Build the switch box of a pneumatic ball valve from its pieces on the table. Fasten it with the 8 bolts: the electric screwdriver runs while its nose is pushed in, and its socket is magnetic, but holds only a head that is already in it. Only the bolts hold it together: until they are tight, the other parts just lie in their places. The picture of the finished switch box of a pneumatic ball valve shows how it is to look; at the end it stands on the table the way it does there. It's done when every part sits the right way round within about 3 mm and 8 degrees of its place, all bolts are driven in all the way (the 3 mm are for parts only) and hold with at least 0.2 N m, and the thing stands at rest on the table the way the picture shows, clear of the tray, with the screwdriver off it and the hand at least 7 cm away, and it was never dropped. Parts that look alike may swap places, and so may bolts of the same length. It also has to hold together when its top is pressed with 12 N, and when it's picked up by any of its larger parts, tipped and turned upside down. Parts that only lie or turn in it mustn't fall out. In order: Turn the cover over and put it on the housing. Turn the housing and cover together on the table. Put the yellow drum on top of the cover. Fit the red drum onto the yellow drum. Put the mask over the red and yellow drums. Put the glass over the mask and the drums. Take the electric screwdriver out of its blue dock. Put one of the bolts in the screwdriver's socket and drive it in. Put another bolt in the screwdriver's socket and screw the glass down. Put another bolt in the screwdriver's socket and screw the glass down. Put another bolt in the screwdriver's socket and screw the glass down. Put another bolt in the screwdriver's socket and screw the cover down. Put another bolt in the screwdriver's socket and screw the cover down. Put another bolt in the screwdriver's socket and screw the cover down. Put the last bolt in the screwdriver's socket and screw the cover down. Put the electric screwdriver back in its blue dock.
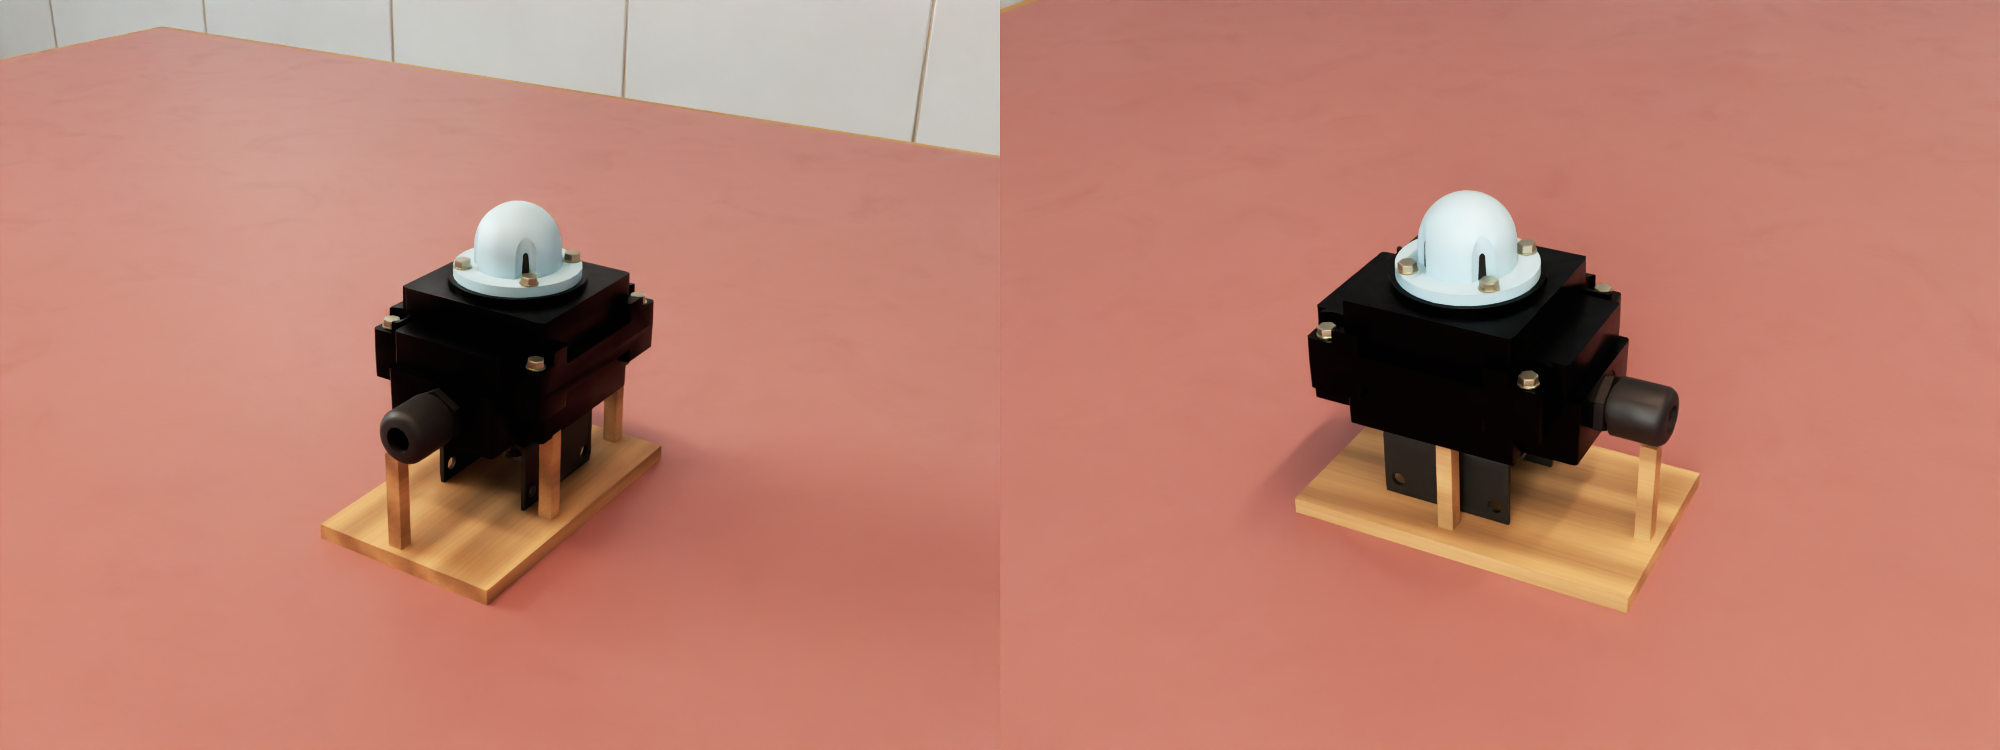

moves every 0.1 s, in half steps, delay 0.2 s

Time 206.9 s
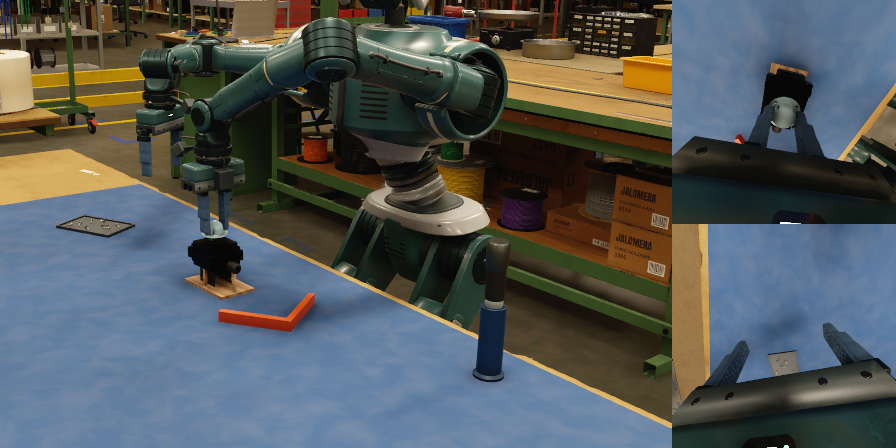C518 R414622700501600500461501408104e426572774 L447638644501600500575499566031e500549603

L500510500
L499508498
L497506500
L500504500
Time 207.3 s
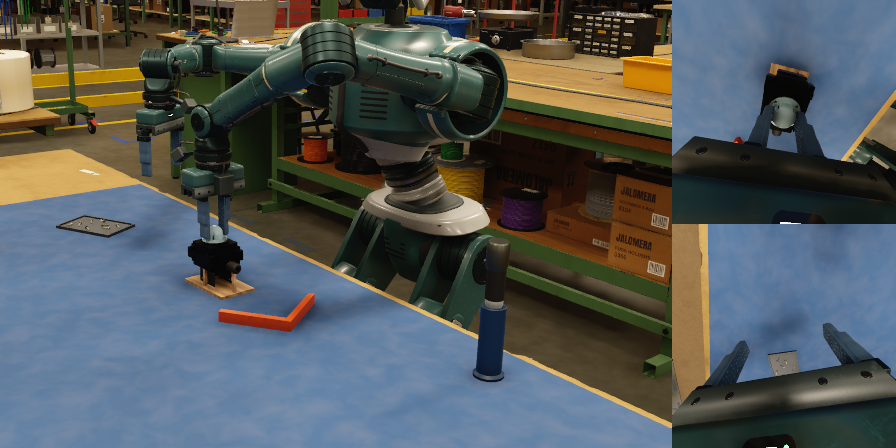C518 R414622700501600500461501408104e426572774 L447640644501600500575499566031e499550603

hold
hold
hold
hold
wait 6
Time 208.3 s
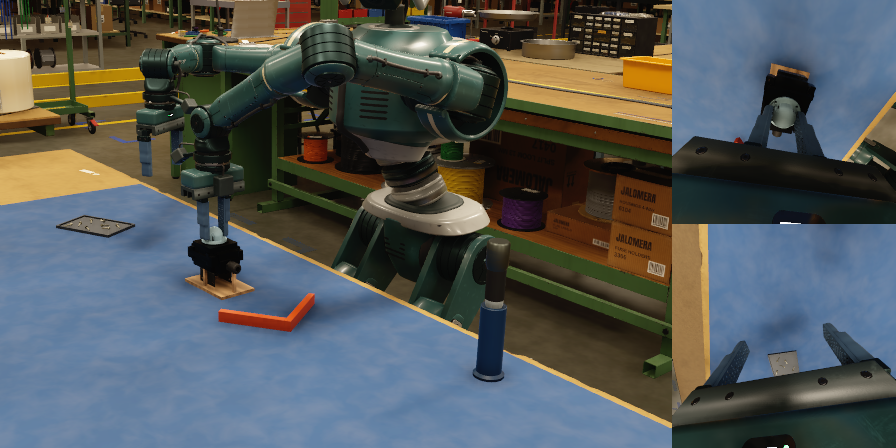C518 R414622700501600500461501408104e426572774 L446640644501600500575499566031e499551603

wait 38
L500504500503502500500
hold
L501504502
hold
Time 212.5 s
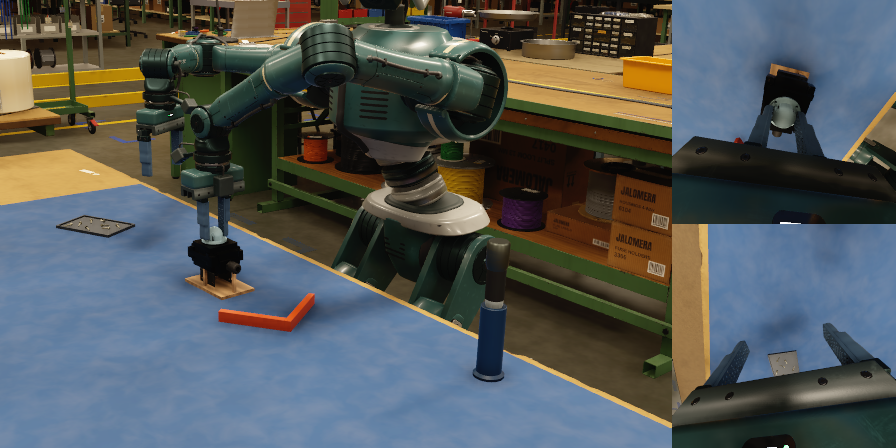C518 R414622700501600500461501408104e426572774 L446640644501600501575499566031e499551602

hold
hold
hold
hold
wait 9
